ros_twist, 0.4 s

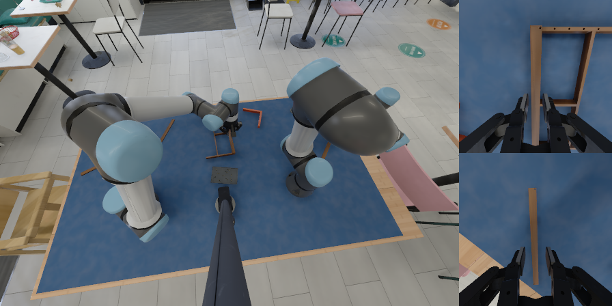R 276 -678 119, 0 1 -100, 67 74 1, 34. L 398 -79 78, 1 -1 -100, -6 100 -1, 24. Camera -99 -8 842, 43 -6 -90, -13 -99 0

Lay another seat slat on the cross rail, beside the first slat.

right_twist: {linear: {x: 0.000, y: 0.000, z: 0.000}, angular: {x: 0.00, y: 0.00, z: 0.00}}
right_gripper: {position: 0.034}
left_twist: {linear: {x: 0.000, y: 0.000, z: 0.028}, angular: {x: 0.00, y: 0.00, z: 0.00}}
left_gripper: {position: 0.024}
